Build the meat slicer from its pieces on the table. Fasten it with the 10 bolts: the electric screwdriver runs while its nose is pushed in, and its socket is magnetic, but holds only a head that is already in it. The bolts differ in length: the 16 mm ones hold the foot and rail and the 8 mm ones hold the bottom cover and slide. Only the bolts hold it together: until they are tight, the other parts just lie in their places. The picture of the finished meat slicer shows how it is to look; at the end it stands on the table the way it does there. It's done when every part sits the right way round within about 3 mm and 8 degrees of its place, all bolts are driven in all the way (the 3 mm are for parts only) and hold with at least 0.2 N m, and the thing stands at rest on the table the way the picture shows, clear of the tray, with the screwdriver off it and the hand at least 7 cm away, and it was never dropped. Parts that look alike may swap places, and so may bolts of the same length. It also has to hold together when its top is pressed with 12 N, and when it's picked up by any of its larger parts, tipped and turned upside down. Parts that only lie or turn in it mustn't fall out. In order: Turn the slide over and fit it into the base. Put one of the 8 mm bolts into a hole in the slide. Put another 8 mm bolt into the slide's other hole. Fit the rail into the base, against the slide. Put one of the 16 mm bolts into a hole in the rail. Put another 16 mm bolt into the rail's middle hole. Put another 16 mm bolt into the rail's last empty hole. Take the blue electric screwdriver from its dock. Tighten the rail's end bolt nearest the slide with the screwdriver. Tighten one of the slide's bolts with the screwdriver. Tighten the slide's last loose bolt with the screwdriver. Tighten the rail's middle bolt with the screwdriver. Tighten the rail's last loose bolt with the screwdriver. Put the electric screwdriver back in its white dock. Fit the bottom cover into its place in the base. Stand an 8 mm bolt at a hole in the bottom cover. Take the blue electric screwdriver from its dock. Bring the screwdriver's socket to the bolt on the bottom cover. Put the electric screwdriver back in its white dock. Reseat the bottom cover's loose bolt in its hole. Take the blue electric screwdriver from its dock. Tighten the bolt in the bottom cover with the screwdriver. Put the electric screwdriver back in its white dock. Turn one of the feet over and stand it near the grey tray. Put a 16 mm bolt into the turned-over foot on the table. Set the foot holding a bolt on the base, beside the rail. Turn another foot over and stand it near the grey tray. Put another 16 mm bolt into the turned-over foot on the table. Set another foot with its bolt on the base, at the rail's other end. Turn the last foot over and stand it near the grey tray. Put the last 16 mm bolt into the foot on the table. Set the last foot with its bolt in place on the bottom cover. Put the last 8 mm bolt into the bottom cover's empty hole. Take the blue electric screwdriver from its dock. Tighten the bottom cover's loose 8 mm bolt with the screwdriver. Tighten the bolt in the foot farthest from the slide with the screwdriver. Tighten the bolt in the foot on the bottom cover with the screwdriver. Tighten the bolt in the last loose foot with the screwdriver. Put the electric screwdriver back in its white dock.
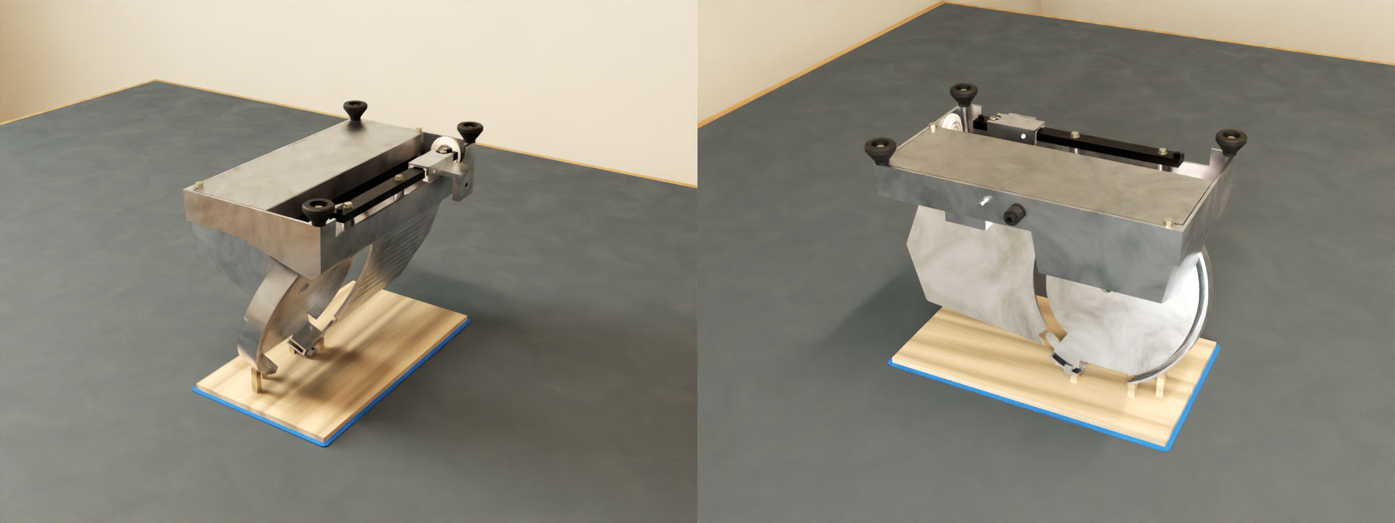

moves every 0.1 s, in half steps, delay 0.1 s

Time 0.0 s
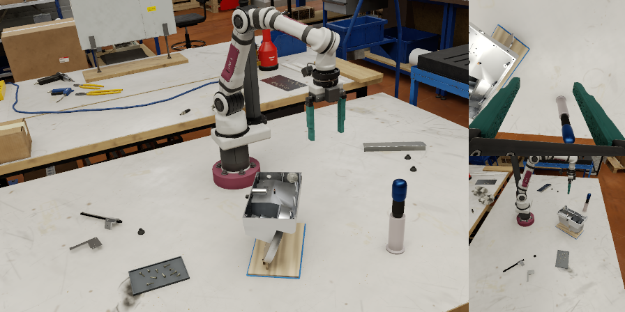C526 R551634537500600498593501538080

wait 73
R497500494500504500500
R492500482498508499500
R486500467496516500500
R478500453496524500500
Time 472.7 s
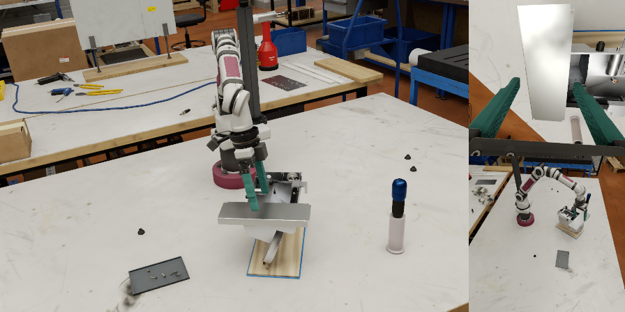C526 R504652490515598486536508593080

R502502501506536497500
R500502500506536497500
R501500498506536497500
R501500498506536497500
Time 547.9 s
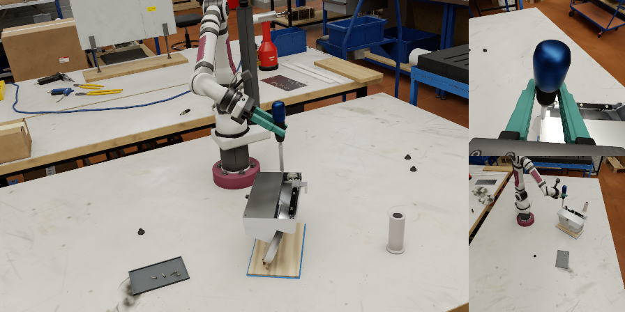C526 R523628536582555482479499402030

R500504500
R500504500
hold
hold
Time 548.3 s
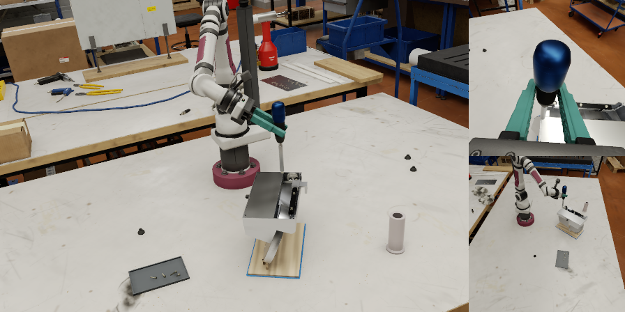C526 R523628535582555482479499402030

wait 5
R502504501
R502506501
hold
hold
hold
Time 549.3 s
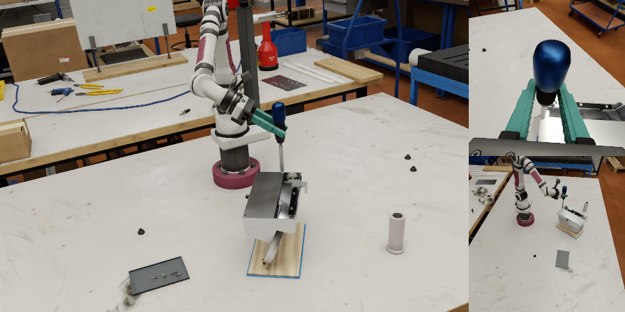C526 R523628535582555482479499402030

R499506502
hold
hold
R502504501
hold
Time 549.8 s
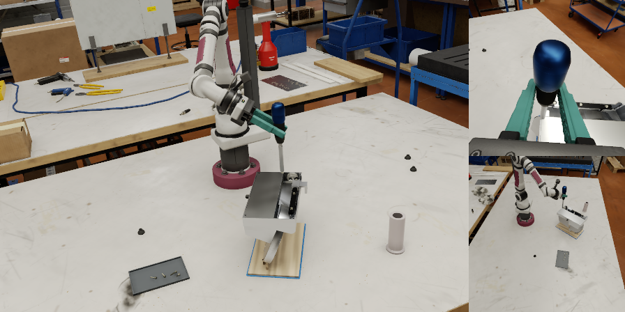C526 R523628535582554482479499402030

R502506501
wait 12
R501506503
hold
hold
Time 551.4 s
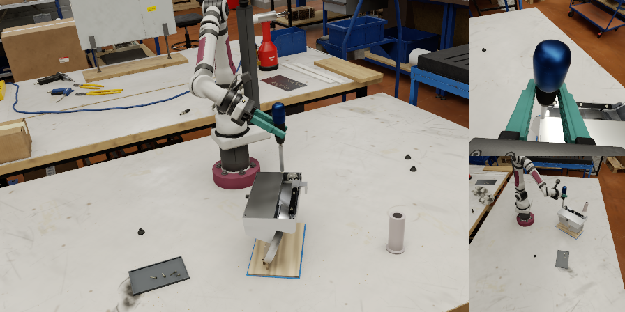C526 R523629535582555482479498402030

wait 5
R502508501
hold
hold
R501506503
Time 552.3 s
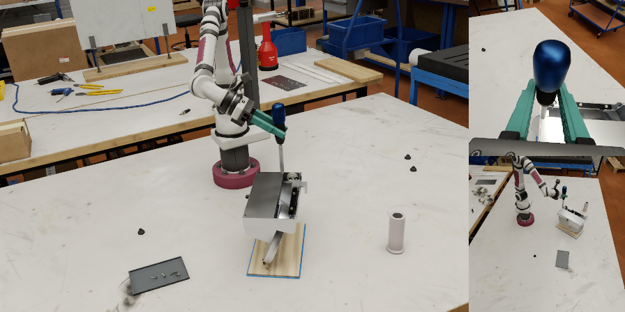C526 R523629535582555482479498402030

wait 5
R504508502
hold
R503506504
hold
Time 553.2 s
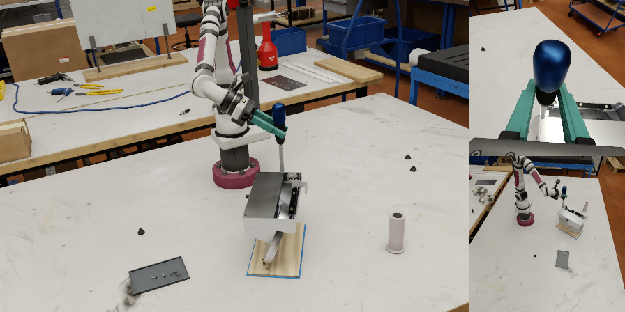C526 R523629535582555481479498402030

hold
R503508504
R502508505
R500506504
hold
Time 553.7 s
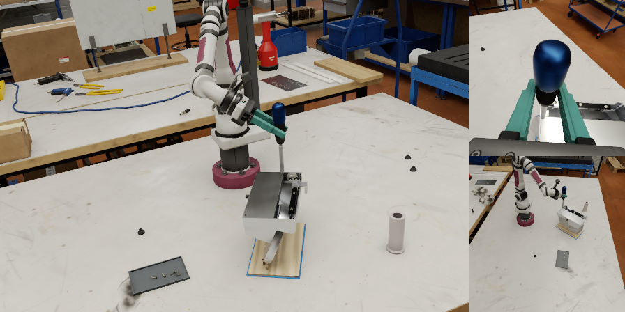C526 R523629535582555481479497402030

R501508503
hold
R500508504
R499508502
hold
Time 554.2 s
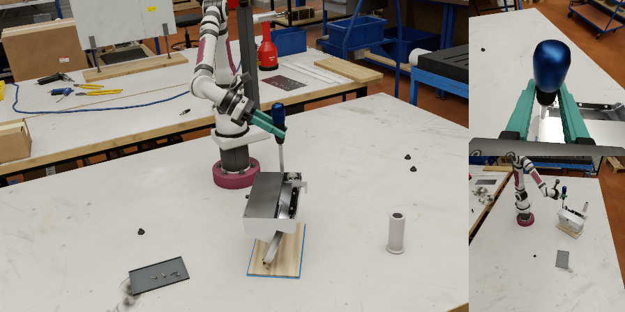C526 R523629535582554481479497402030

hold
hold
R502508501
hold
R502506501
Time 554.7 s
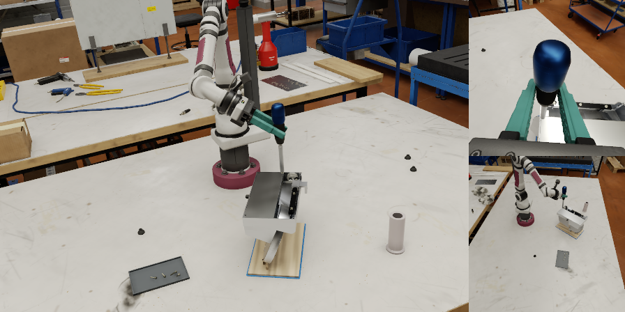C526 R523629535582554482479498402030

hold
R501506503
R503508504
hold
hold
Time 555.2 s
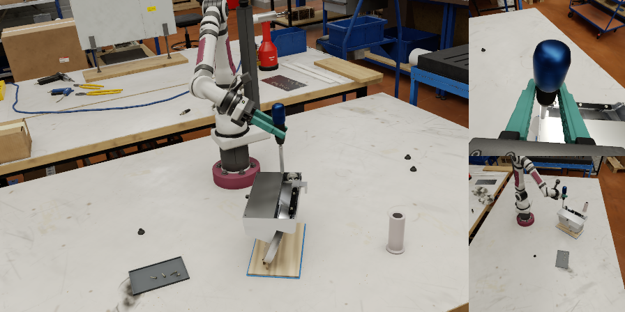C526 R523629535582554482479498402030

R501506503
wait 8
R501502503
R501500503
R501498503
R501498503
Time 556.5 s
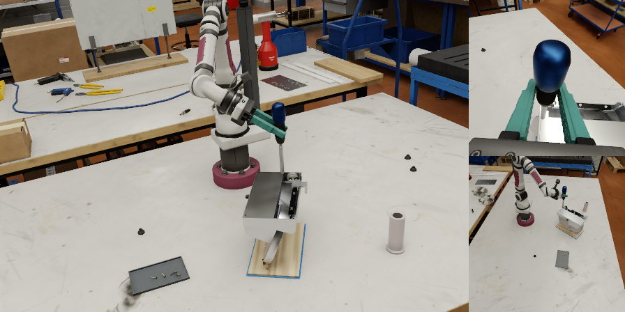C526 R523628535582554482479498402030

R501498503
hold
hold
hold
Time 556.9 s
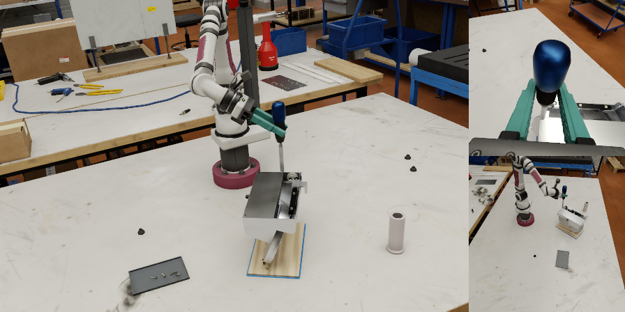C526 R523628535582555482479499402030

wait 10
R501502503
hold
R501500503
hold
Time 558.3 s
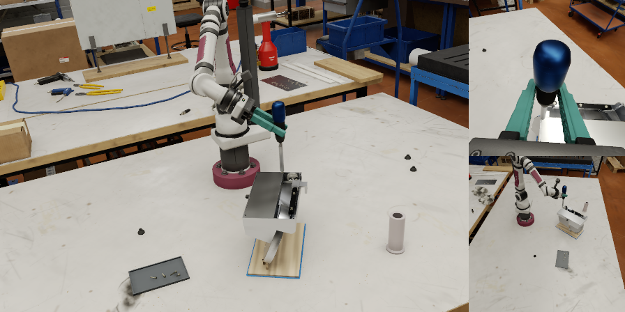C526 R523628535582555482479498402030

hold
R501500498
hold
R501502498
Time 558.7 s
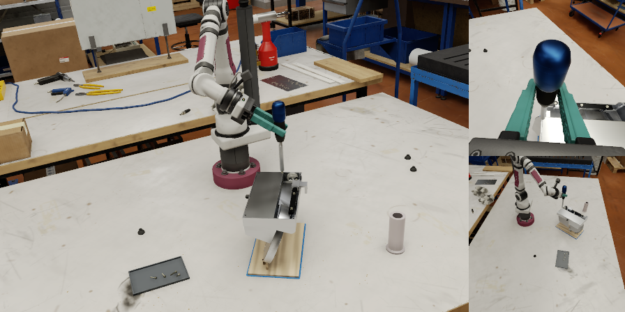C526 R523628535582555483480500402030

R500504500
hold
R500504500
hold
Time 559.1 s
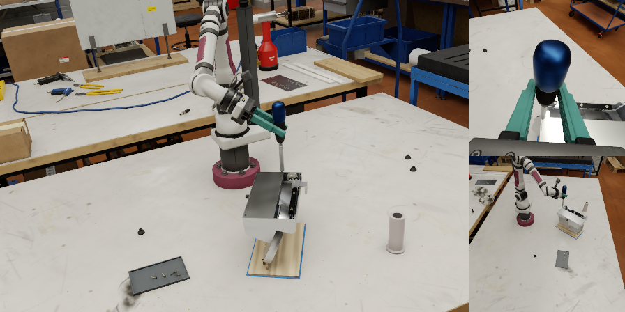C526 R523628535582555482479499402030

hold
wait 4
R502504501
R502506501
hold
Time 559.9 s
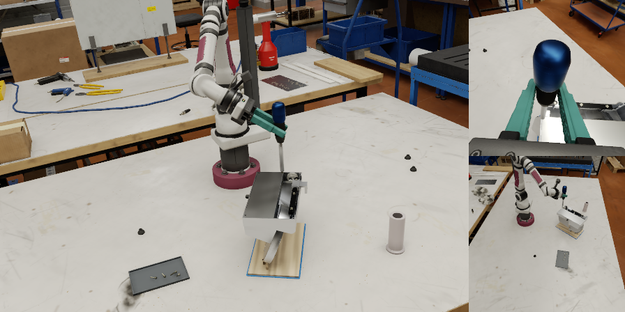C526 R523628535582555482479499402030

hold
R500506500
hold
hold
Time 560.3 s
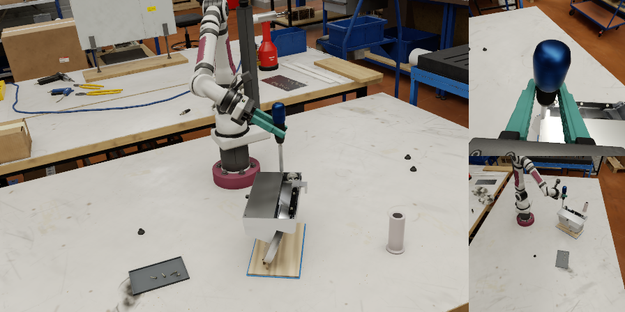C526 R523629535581555483479500402030

R503504499
hold
hold
R503506499
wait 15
R504506497
hold
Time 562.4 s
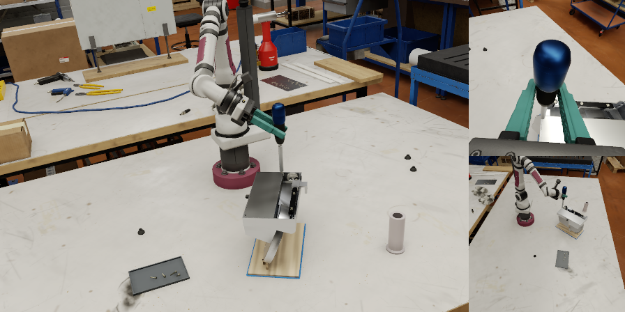C526 R523629535581556483479500402030

R505504498
hold
hold
hold
